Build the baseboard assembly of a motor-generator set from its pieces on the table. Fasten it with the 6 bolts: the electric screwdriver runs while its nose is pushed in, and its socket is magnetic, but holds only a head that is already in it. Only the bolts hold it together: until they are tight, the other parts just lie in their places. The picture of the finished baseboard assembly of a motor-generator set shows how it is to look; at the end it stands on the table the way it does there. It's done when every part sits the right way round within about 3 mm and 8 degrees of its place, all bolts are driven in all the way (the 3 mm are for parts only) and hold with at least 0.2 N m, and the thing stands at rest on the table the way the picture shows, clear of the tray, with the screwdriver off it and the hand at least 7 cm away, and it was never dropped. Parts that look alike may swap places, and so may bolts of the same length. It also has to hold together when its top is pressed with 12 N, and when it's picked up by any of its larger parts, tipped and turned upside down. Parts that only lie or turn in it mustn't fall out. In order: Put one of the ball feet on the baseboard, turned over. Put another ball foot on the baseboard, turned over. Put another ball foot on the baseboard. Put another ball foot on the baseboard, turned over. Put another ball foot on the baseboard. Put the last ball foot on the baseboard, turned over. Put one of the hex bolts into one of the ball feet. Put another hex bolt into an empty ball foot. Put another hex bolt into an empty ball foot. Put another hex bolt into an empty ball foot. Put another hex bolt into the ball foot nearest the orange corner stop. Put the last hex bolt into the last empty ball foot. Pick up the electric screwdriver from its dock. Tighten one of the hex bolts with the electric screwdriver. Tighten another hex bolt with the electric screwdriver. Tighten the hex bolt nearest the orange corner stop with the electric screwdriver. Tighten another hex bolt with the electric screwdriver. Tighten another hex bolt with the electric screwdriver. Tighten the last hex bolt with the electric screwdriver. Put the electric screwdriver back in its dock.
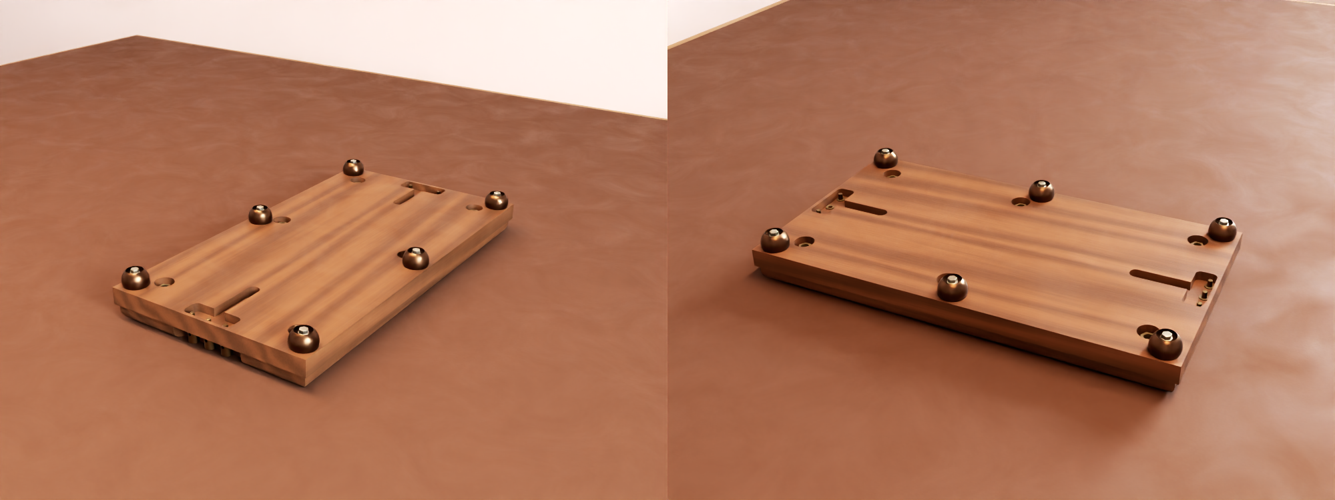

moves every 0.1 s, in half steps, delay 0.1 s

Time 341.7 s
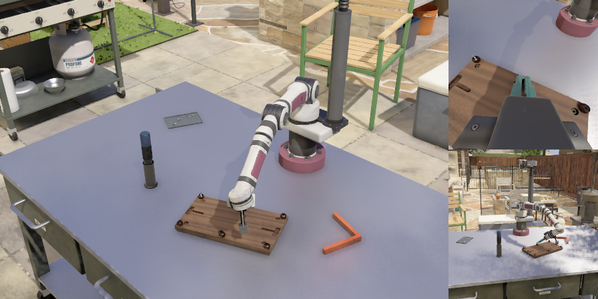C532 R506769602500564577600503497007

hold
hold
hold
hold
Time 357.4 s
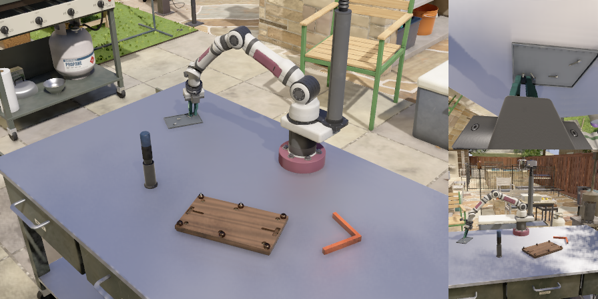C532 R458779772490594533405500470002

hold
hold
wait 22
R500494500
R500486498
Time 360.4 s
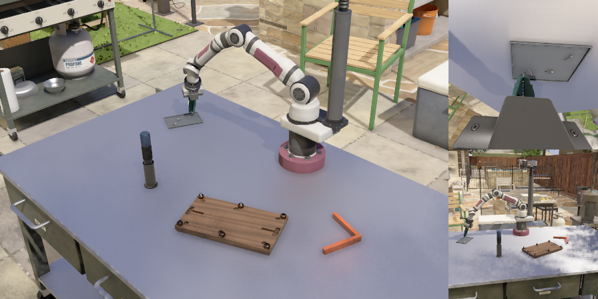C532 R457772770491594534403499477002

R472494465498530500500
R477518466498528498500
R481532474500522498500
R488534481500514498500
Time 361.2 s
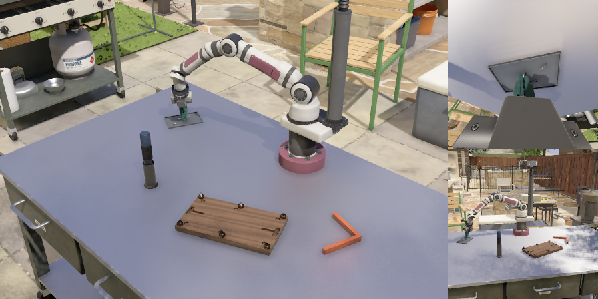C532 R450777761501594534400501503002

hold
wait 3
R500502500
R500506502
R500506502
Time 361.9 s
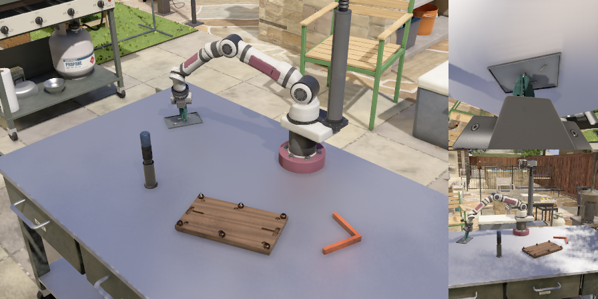C532 R450778761501594534400501503002

R500506502
R498506500
R498506500
R500500500
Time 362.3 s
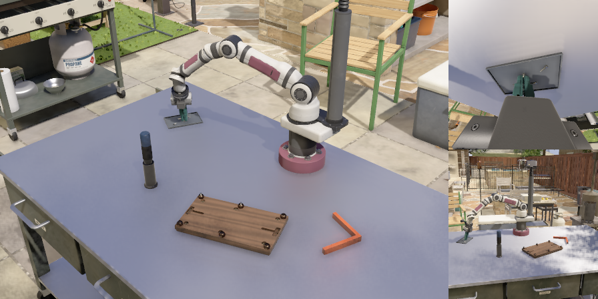C532 R450779761501594534400501503002

hold
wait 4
R500500500500500500514
R500500500500500500508
hold
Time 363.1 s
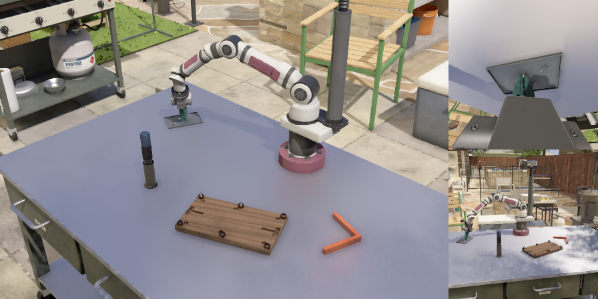C532 R450779761501594534400501503011

hold
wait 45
R500498500
R500492500
R500480498504500500509
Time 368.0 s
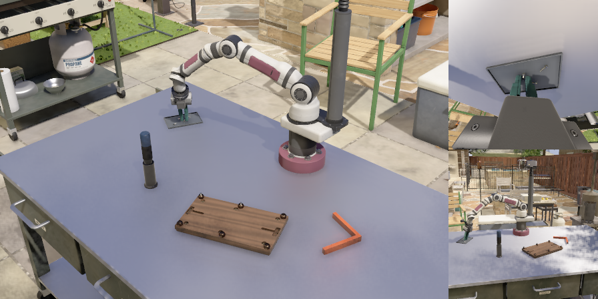C532 R450778761501594534400501503009

R502470496510502499500
R505464493520504498500
R507460489528504495500
R505468485534504497500
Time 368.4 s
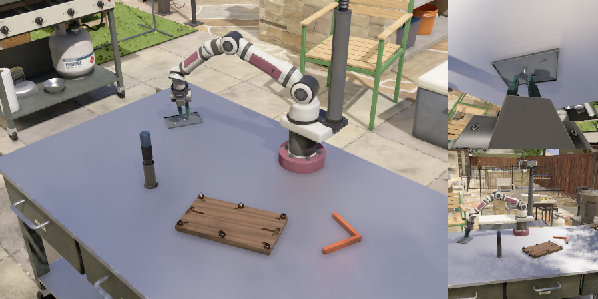C532 R451770760503588547400501505018

R501490486538502498500
R497510488536498498500
R495524490528496501500
R495528492520496502500
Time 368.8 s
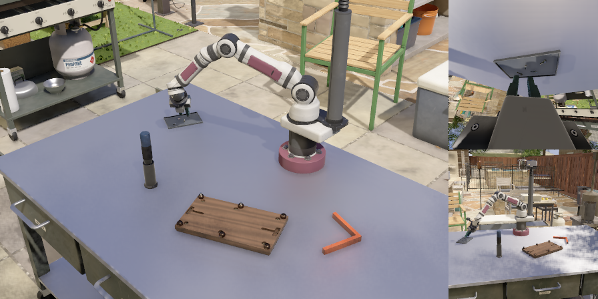C532 R451771757503574567400500504018

R497526492512496501500
R498518496506498499500
R498508498
hold
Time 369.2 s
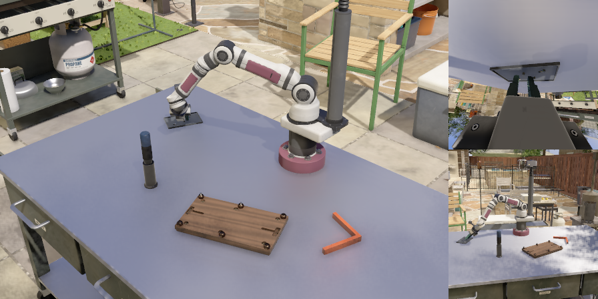C532 R450775756502569572400500503018

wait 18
R500502500500500500495
R500504504500502500500
R499504508500504500500
R499504510
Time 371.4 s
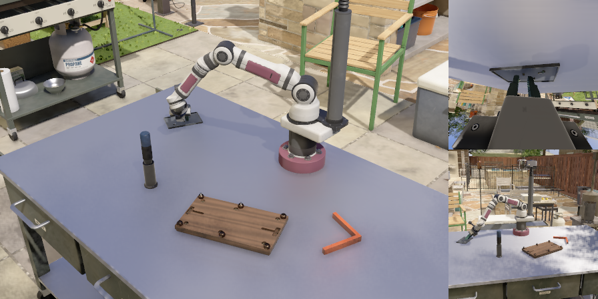C532 R450776757503570572400500504013

R501506510500502500500
R503506506500502500500
R500506502
R500506502
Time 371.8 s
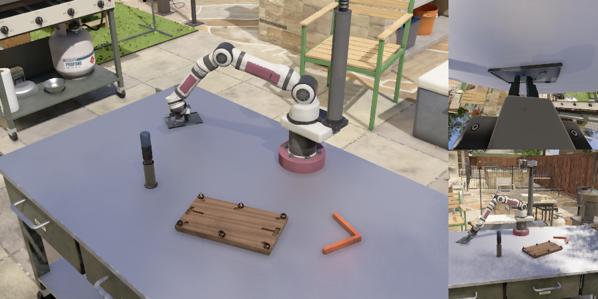C532 R450777758504570572400500506013

R500506502
R500506500
R500506500
R500506500
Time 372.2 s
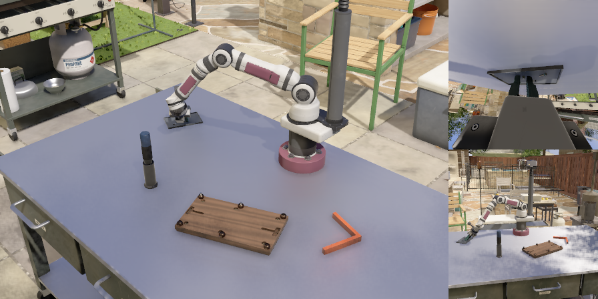C532 R450778759504570572400500506013

R500500500
hold
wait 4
R502500500500500500487
hold
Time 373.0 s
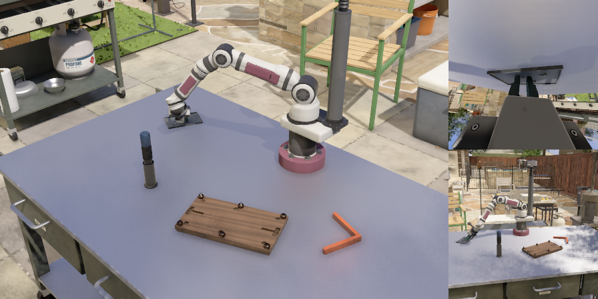C532 R450778759504570572400500506013

R500500500
hold
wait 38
R500498500
R500490500
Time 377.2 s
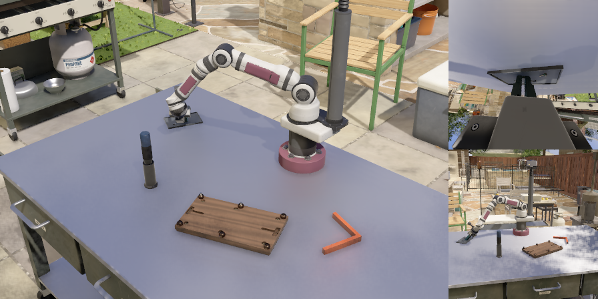C532 R450778759504570572400500506006

R498482496
R496472484498500500500
R495464470496500500500
R495460450492498499500
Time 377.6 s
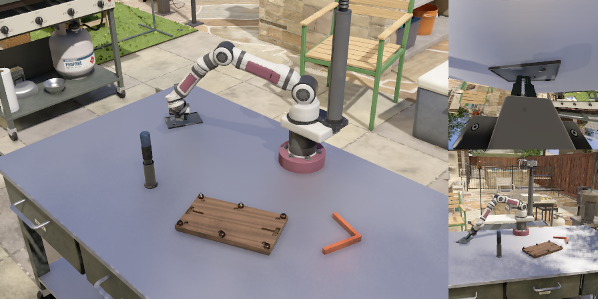C532 R450773756504570571400500505006

R495458430488498499500
R495458410484498500500
R496462400480496500500
R498466396478496502500
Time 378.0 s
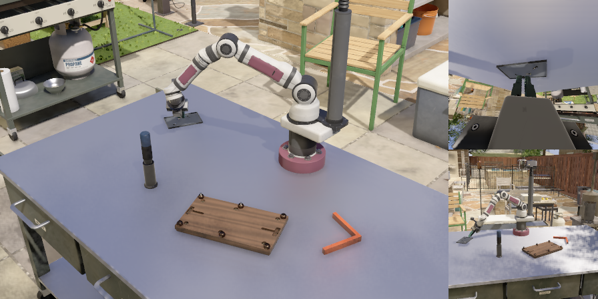C532 R449764740502576564400500503006

R500468398478498502500
R505468403478496500500
R507470405476496500500
R506472399474496503500
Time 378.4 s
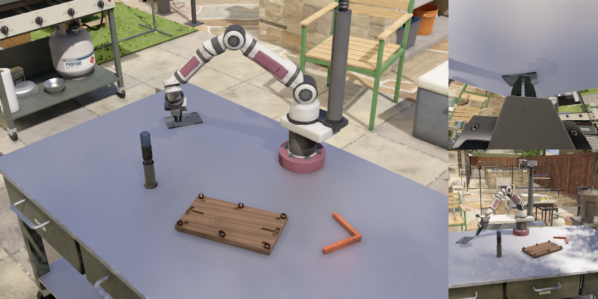C532 R449757718498585552400498499006

R504474395472496503500
R504474393470496501500
R505476391470494499500
R505482387468494499500
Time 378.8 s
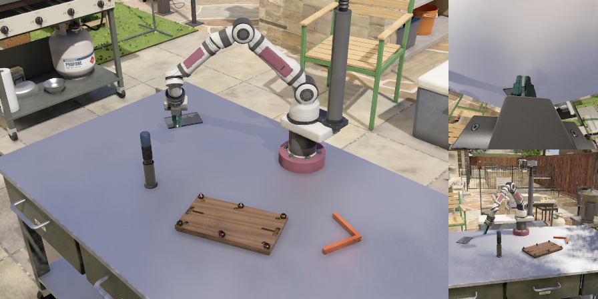C532 R450751696495594534400495497006

R505488385468494499500
R503490387468494499500
R503492385468494497500
R502500381468494497500
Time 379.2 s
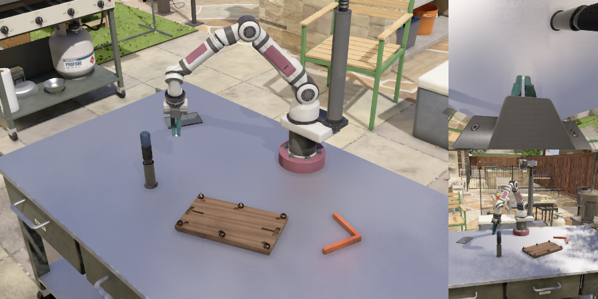C532 R451748671494599513400495493006

R504508379467494495500
R506512381465492495500
R507514383465492495500
R507514387467494493500
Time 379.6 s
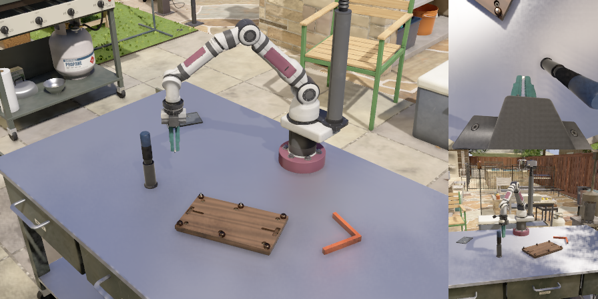C532 R452750646497599490401496489006

R507512389469494493500
R508514393469492493500
R508518395471492493500
R508522393471494493500
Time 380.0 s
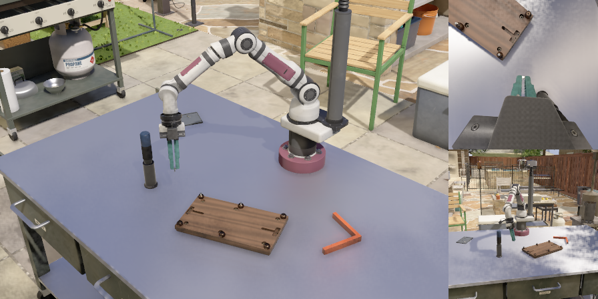C532 R453753622504595469401499484006

R511526390473494493500
R516530392473494495500
R516530396473494495500
R515530408476494496500
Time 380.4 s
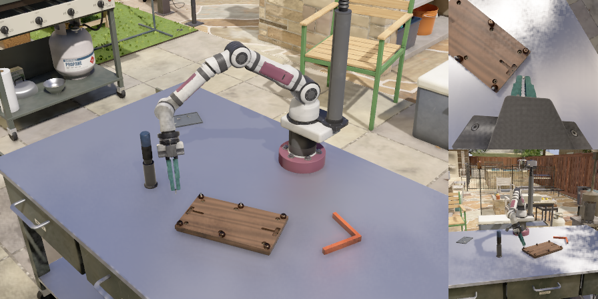C532 R456759599511588453402501479006

R512530422480496496500
R509528447486498497500
R507524467492498499500
R502518484
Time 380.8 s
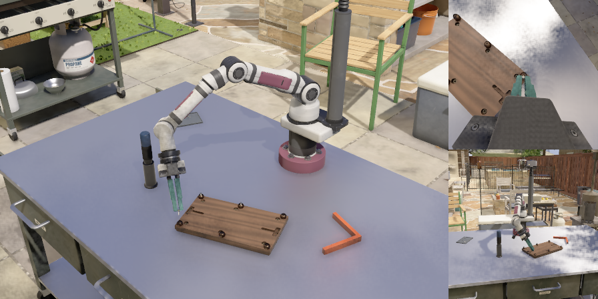C532 R458765585515581443403501476006

R499510494498500500500
hold
R500502500
hold
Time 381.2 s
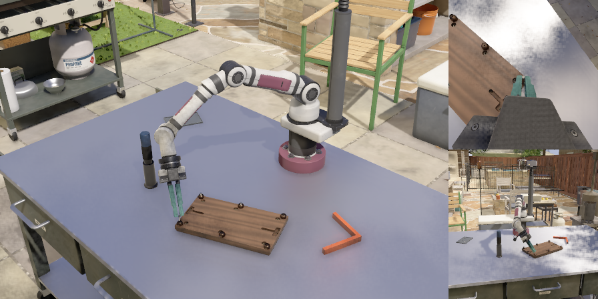C532 R458767583515580442403501476006

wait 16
R500502500500500498500
R500504500501500494500
R500504502503500492500
hold
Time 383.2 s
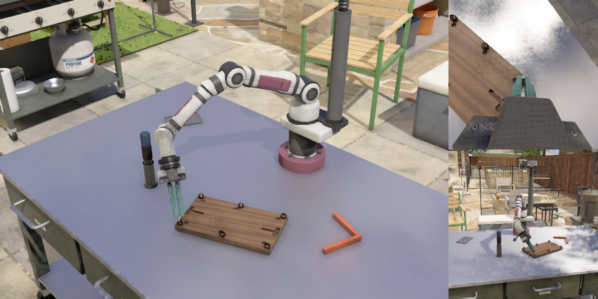C532 R458767583518580443403504476006

hold
hold
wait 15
R500502500498500500500
R500504500494500503500
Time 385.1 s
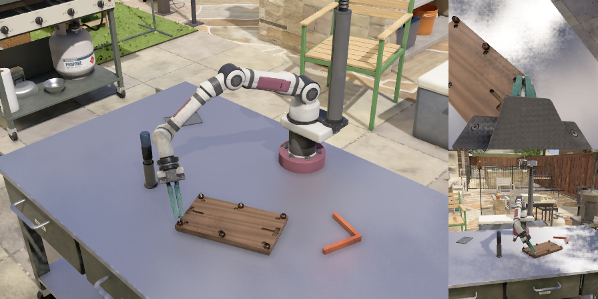C532 R458767583518580443403505476006

hold
hold
hold
hold
hold
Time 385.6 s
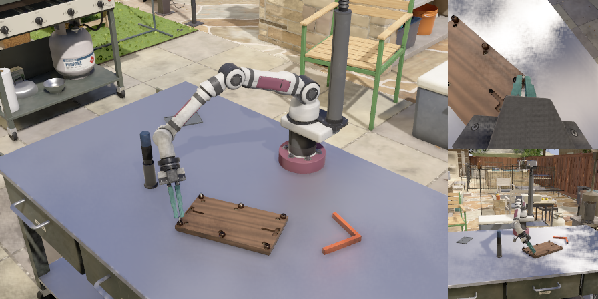C532 R458768583518579441403504476006

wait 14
R502502500
R502504500
hold
R500504500
R500504502
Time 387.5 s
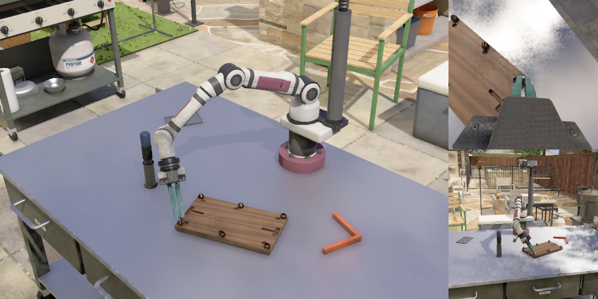C532 R459769583518579442403504476006

R500506502
R500508500
hold
hold
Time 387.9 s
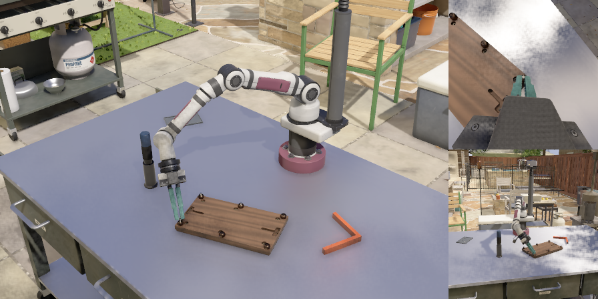C532 R459770584518579441403504476006

hold
hold
hold
hold
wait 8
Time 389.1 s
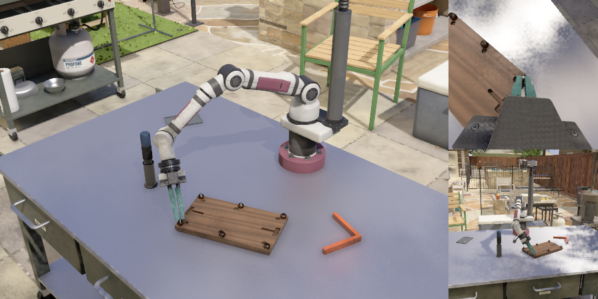C532 R459770584518579441403504476006

hold
hold
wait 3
R500500500502500502500
R498500498504500504500
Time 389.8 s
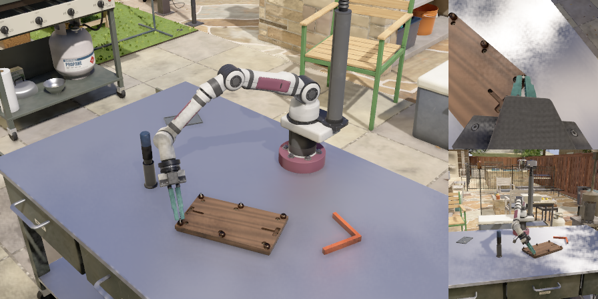C532 R459770584517580442403503476006

hold
hold
hold
hold
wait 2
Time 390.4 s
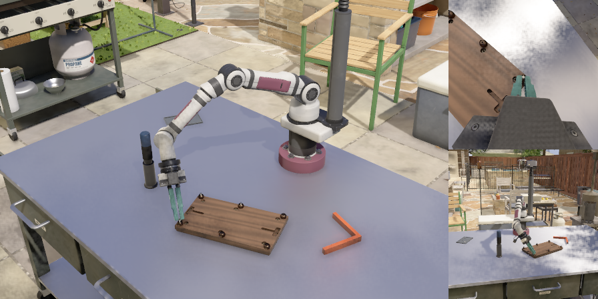C532 R459770583516581443403503476006

hold
hold
hold
hold
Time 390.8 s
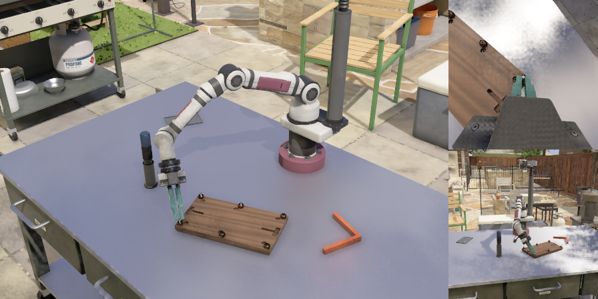C532 R459770583516581443403503476006

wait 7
R500500500500500500516
hold
hold
hold
hold
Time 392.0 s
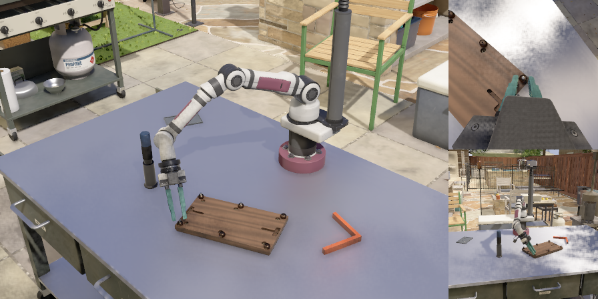C532 R459770583516581443403503476022

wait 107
R500496502
R500492502500500500508
R499486512502504496500
R499484526505510491500
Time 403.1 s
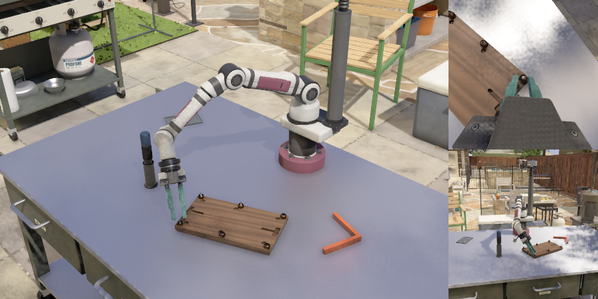C532 R459769584516581443403503476023

R499484548509520485500
R501484570512532477500
R504486586515538472500
R503490594517542468500
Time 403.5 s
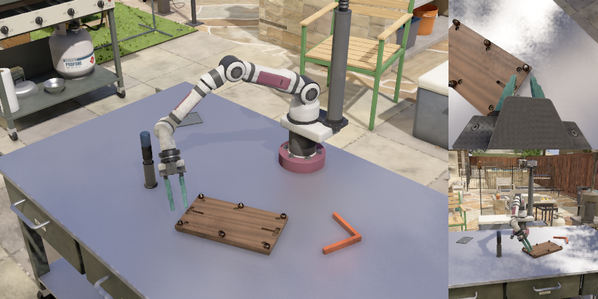C532 R459765596517582445402517495030

R504494602517546466500
R509498608519550464500
R512500605519552464500
R512500599519554466500
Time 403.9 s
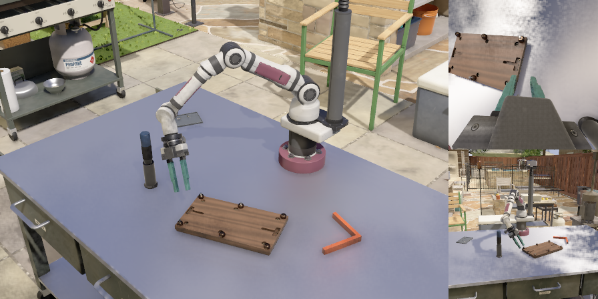C532 R460764618518584449414539533030

R512500597519556466500
R512500601519558464500
R510502602519560464500
R510504602519560464500
